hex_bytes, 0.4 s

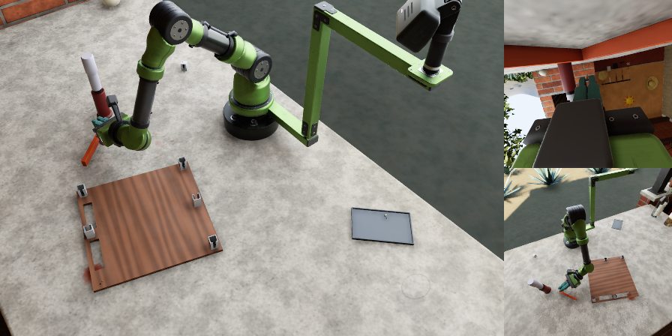R -439 905 1002, -66 36 66, -70 2 -72, 6. Camera 970, 0 74 68, 100 0 0

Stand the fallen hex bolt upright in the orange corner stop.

8BC7F886D8126B5847F26
